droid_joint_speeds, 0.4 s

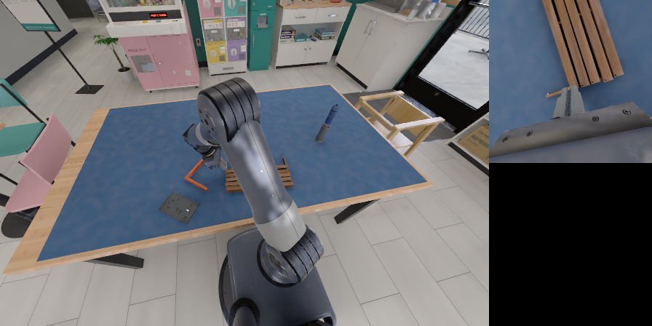R joints -28 46 84 -20 65 138, 475 140 58, -4 -39 -92, -99 14 -1, 6. Torso joints 430. Base. Camera 14 139 687, 59 -12 -80, -20 -98 0

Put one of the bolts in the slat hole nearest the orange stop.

[0.00, 0.02, -0.01, 0.00, -0.01, 0.01, 0.96, 0.000, 0.000, 0.000, 0.000]
